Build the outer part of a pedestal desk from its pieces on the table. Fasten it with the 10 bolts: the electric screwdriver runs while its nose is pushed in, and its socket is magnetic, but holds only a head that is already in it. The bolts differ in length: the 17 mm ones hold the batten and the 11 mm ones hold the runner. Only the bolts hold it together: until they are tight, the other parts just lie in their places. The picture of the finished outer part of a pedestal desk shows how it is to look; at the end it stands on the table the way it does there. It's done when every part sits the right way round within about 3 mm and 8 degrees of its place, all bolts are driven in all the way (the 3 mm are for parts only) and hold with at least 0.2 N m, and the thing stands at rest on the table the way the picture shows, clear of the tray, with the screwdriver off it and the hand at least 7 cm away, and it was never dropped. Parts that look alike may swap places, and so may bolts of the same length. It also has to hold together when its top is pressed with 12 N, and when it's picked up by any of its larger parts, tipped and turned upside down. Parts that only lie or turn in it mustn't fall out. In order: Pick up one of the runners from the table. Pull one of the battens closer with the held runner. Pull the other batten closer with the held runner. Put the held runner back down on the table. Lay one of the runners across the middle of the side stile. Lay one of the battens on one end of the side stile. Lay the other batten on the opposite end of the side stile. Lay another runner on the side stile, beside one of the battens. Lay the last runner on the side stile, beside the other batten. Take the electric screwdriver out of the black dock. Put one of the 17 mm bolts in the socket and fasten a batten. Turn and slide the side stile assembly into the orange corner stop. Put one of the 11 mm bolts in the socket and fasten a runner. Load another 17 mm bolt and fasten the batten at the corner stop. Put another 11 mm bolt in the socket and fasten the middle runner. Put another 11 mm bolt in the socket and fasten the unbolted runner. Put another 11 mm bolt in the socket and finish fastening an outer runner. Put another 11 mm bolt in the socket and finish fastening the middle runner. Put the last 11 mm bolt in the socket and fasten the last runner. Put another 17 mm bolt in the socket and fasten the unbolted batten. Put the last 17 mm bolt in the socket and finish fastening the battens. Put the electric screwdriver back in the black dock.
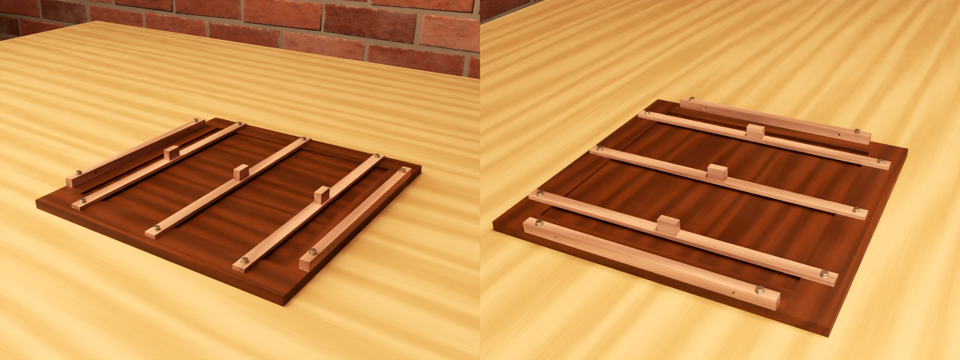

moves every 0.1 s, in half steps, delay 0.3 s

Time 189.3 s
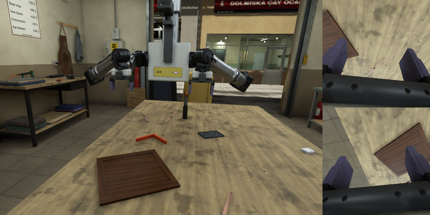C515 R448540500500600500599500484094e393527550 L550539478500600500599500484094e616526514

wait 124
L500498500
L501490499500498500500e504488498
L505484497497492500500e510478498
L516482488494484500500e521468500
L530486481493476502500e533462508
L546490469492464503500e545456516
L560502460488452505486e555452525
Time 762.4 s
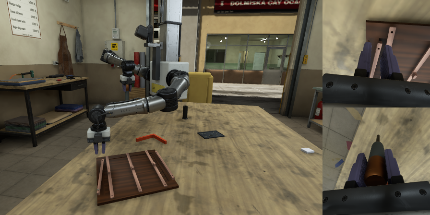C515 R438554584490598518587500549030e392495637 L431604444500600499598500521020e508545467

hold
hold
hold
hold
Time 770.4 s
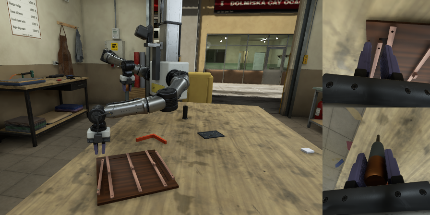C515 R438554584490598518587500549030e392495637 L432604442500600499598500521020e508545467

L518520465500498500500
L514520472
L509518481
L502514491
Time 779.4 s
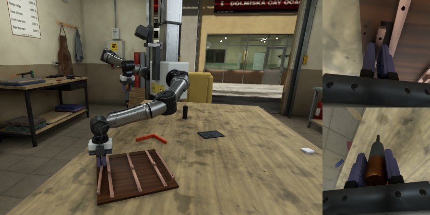C515 R438554584490598518587500549030e392495637 L436612432500600501597500522009e507549469

hold
hold
hold
hold
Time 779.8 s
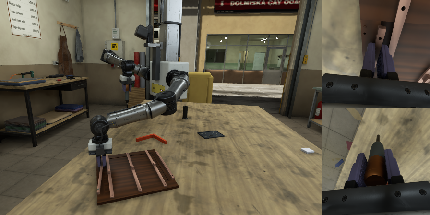C515 R438554584490598518587500549030e392495637 L436612432500600501597500522009e507549469

hold
hold
hold
hold
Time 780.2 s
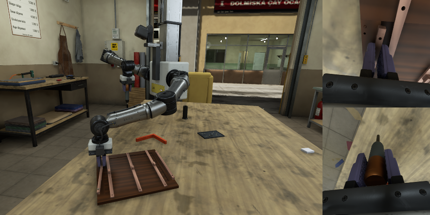C515 R438554584490598518587500549030e392495637 L436612432500600501597500522009e507549469

hold
hold
hold
hold
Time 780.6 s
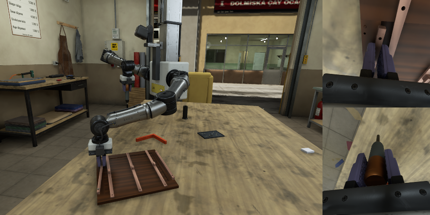C515 R438554584490598518587500549030e392495637 L436612432500600501597500522009e507549469

hold
hold
hold
hold
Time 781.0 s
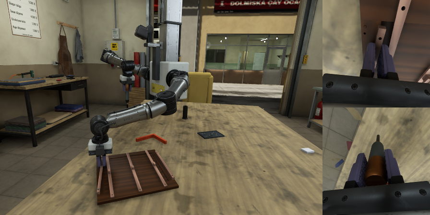C515 R438554584490598518587500549030e392495637 L436612432500600501597500522009e507549469

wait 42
L500500500497498500500
L500502500
hold
L499502499
hold
L496500499500496500500
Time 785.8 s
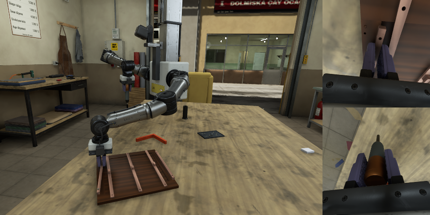C515 R438554584490598518587500549030e392495637 L436613432500600500597500523009e507549469

L493500499499494499500
L493500499499494499500
L494500498500494500500
L494500498
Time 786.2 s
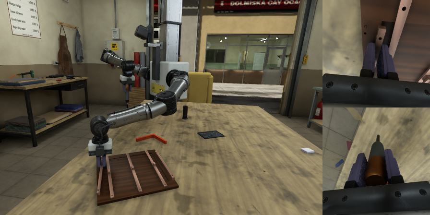C515 R438554584490598518587500549030e392495637 L436613432500600500597500524009e506549469

L494500498500494500500
L494500498
hold
L499498499499498501500
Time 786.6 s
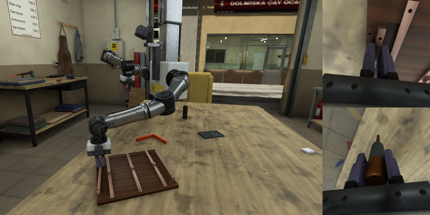C515 R438554584490598518587500549030e392495637 L434613432501600500596500527009e504550470

hold
hold
L500500500
hold
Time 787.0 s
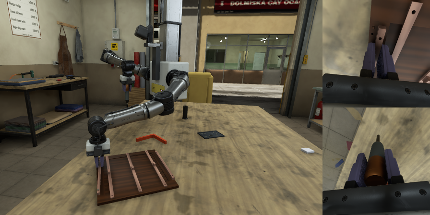C515 R438554584490598518587500549030e392495637 L434613432500600499596500528009e504550470

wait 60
L500500500500500500511
hold
hold
hold
hold
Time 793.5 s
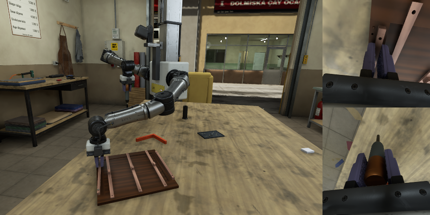C515 R438554584490598518587500549030e392495637 L434613432500600499596500528009e504550470

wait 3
L500498500
L500492500
L500482500
L500472500500508500500
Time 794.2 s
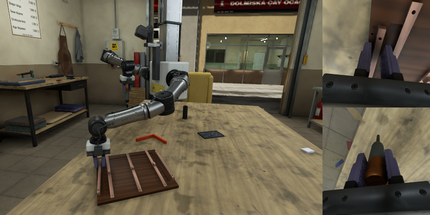C515 R438554584490598518587500549030e392495637 L434613432500600499596500528020e504550470

L500466497500520500506
L502470491500540500500e501480496
L505476488500558500505
L508484485500574500500
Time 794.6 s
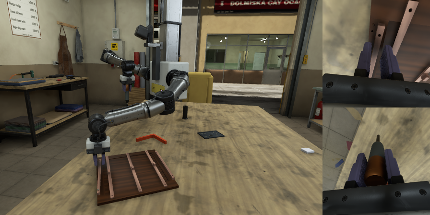C515 R438554584490598518587500549030e392495637 L434609432500600499597500524020e505547469

L509492484501584499500
L509496484500588500500
L508496485500590500500
L509498484499590499500e501492499
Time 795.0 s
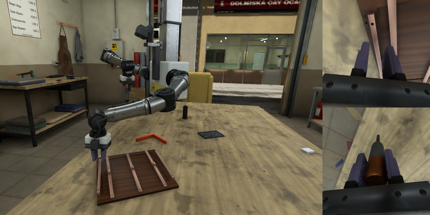C515 R438554584490598518587500549030e392495637 L435604429500600499598500481025e506545468

L509498484500590500500
L509498481500590500504
L509498481500590500500
L507500483500590500500
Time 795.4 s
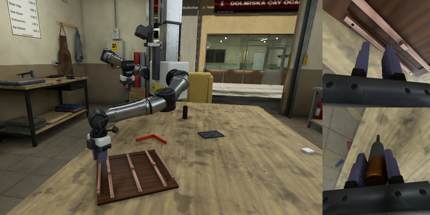C515 R438554584490598518587500549030e392495637 L437604426500600499567499426025e506544468

L507500483500590500500
L507502483500590500504
L507500483500590500497e493494502
L507498483500590500500
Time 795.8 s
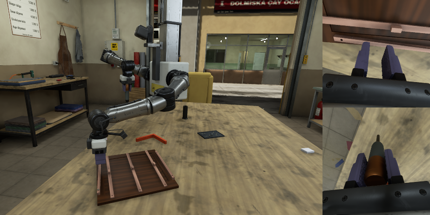C515 R438554584490598518587500549030e392495637 L439603422500600500509500400026e505545468

L506498481499590501500
L507500483499592501500
L509500484500590500500
L508498485500582500500
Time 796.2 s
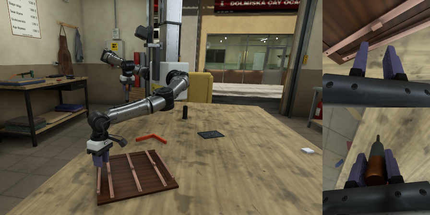C515 R438554584490598518587500549030e392495638 L441603419500600501448500415026e503544469

L506498487500572500500
L506500490499554499500
L504500493499536499500
L501500496500518500500
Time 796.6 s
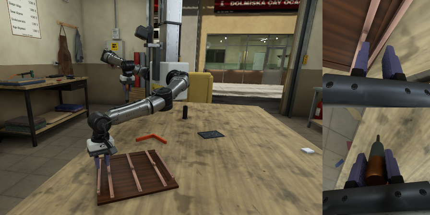C515 R438554584490598518587500549030e392495638 L442603415500600501408500460026e502545470

hold
L500500500
hold
hold
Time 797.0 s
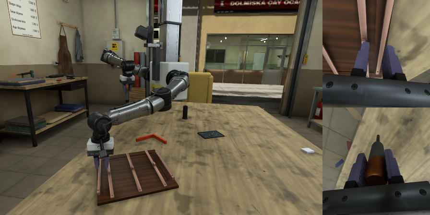C515 R438554584490598518587500549030e392495638 L443603414500600501402500482026e501545470

L501500499
R500498497 L504500498 B500500499
R502498494 L508500497e510492495 B500499497
R505498494500498500500 L515500495 B501499496
R505498494500496500500 L519500493500498500500 B501499494
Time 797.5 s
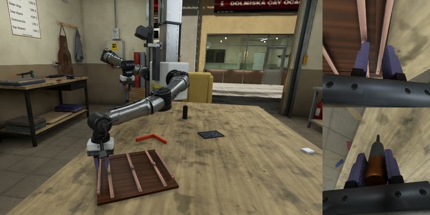C515 R438554584490598518587500549030e392495638 L443603414500600501402500482026e501545470

R506498490500496500500 L525498490500496500500 B501499492
R509500490500496500500 L531500490500496500500 B502499490
R511500488500496500500 L536500489500494500500 B502499489
R510498485500496500500 L539500486 B502498488
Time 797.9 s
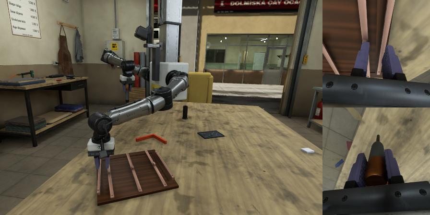C515 R438554583490598518587500550030e393495638 L443603414500600501402500483026e502544469

R510498485500494500500 L546500487500494500500 B502498486
R513498485500494500500 L552500487500494500500 B503498485
R514498481500494500500 L554498484500492500500 B503498483
R517498478500492500500 L558500479500492500500 B504497482
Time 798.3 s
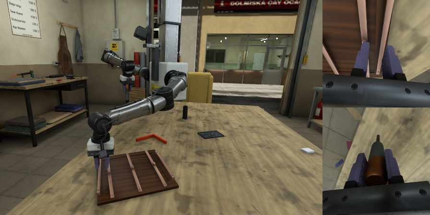C515 R439554583490598518587500549030e393495638 L444603414500600500402500482026e504544466

R517498481500492500500 L563500481500492500500 B504497480
R517498481500492500500 L567502482500492500500 B504497480
R519498479500492500500e509492468 L570500482500492500500 B504498479
R521498476500490500500 L575500478500492500500 B504498478
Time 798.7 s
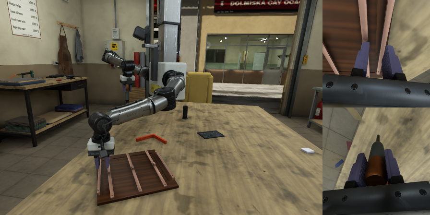C515 R439554583490598518587500550030e395495639 L444603414500600500402500482026e506543464

R521498473500490500500 L575498476500490500500 B504497476
R521500476500490500500 L578502478500490500500 B505497476
R523498477500490500500 L578500481501490501500 B506497476
R523498475500490500500 L582498477500490500500 B505497475
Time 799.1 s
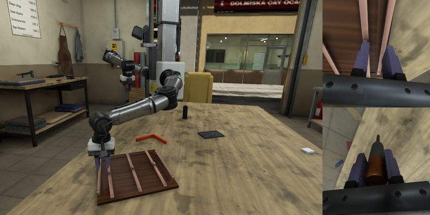C515 R439554583490598518587500550030e396495640 L444603413500600500402500482026e507541463

R524498473500490500500 L583498475500490500500 B505497474
R524498476500490500500 L585502479500490500500 B505498474
R524498476500490500500 L585502479500490500500 B506498474
R523498475499490499500 L584498478500490500500 B506497474
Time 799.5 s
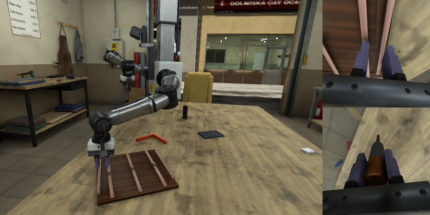C515 R439554584490598518587499550030e398495641 L443603414500600500402500482026e507539462

R523498475499490499500 L582498477500490500500 B506497474
R523498477500490500500 L582500479500490500500 B505498475
R524498476500490500500 L584500478500490500500 B505498475
R524498473499490501500 L584500478500490500500 B505498475
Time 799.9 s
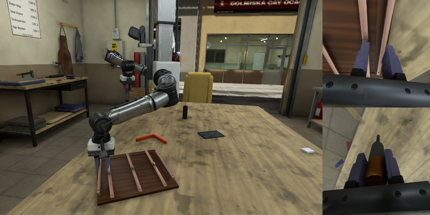C515 R439554584491598518587499549030e399495643 L443603414500600500402500482026e506536461

R523500477500490500500 L581500481500490500500 B506498475
R520498478500490500500e514494469 L576500484500490500500 B506498476
R521498479500490500500 L574500483501492499500 B505499477
R520498480500492500500 L573500481501492499500 B505499478
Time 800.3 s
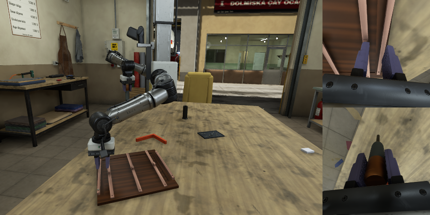C515 R439554584490598518587500549030e401495644 L444603414500600500402500482026e505532462

R520500480500492500500 L571498480500492500500e543488506 B504499479
R517498483500492500500e510498477 L566500483500492500500 B504499480
R517498483500492500500 L559502488500492500500e539488505 B504499481
R517496483500494500500 L559498485500492500500 B504499482
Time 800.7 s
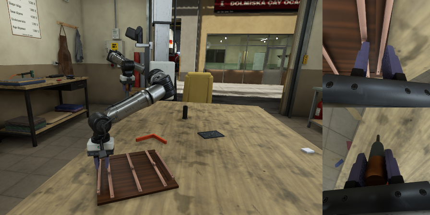C515 R439554584491598518587499549030e403495645 L443603414500600500402500482026e502528463

R516502485500494500500 L552502487500494500500 B504499484
R513498488500494500500 L550498488500494500500 B504499485
R511498488500494500500 L543500490500494500500 B503499486
R509498490500496500500 L538500491 B503500488
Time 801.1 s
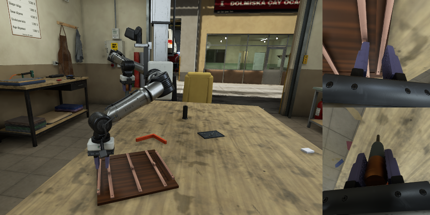C515 R439554584490598518587499549030e405494646 L443603414500600500402500482026e499526464

R509498490500496500500 L535500491500496500500 B502500490
R508498491500496500500 L529498491500496500500 B502500491
R508498494 L522500496 B502500492
R505498497500498500500 L518500497500498500500 B502500494
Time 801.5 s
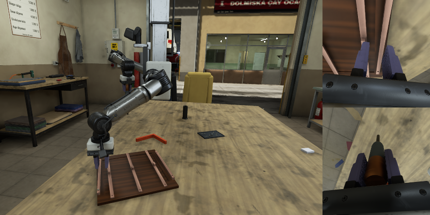C515 R438554584490598518587499549030e406495646 L443603414500600500401500483026e497524464

R503498497 L511500496 B501499496
L507500498
hold
L501500499
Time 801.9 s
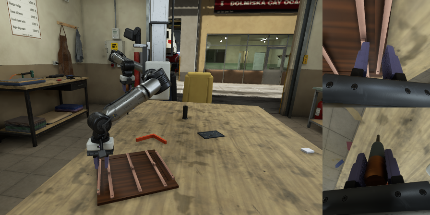C515 R438554584490598518587499549030e406495647 L443603414500600500402500483026e496523465

hold
hold
hold
hold
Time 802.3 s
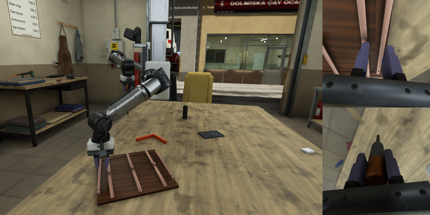C515 R439554584491598518587499549030e406495647 L443603414500600500401500483026e496523465

hold
hold
hold
hold
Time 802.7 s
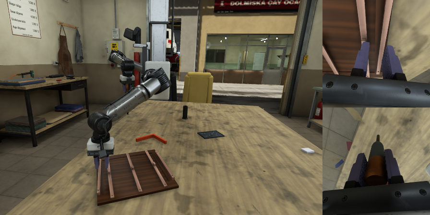C515 R438554584491598518587499549030e406495647 L443603414500600500401500483026e496523465

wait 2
R500496500 L500498500
Re503506503 Le507510501
hold
Re506518505 Le511524502
Re507518507 Le513526503
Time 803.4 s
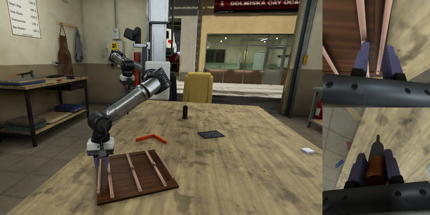C515 R438554584490598518587499549030e406495647 L443603414500600500401500483026e497523465

Re509524508 Le513532503
Re509520508 Le513530503
Re507522507 Le513532503
Re507522507 Le511534502
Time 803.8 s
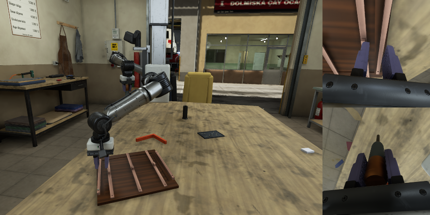C515 R439554584491598518587499549030e407499648 L443603414500600500401500483026e499528466

Re509522505 Le510534504
Re509522505 Le507532504
Re509520505 Le506528502
Le506524502
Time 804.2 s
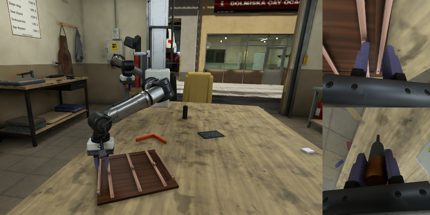C515 R438554584491598518587499549030e409503649 L443603414500600500401500483026e501535466

R500500500
Re504512501 L499502499e501516501
hold
hold
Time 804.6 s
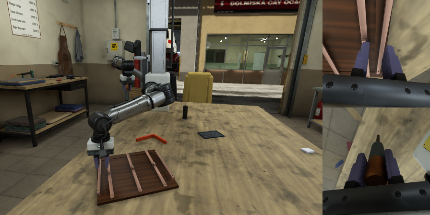C515 R439554584491598518587499549030e410507650 L443603414500600500401500483026e503540467

hold
hold
hold
hold
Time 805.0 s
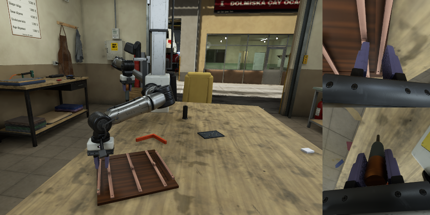C515 R439554584491598518587499549030e411508650 L443603414500600500401500483026e503541467

R500500500
hold
L501500496
L502500489
L504502474
L506502457
L508502440
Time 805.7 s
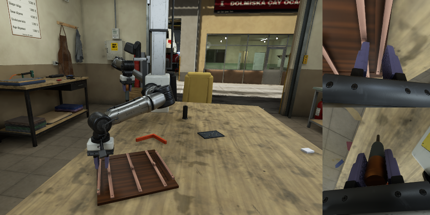C515 R439554584491598518587499549030e410508650 L443603413500600500401500483026e502541467

L508500424
L508500424
L507500434
L508500451
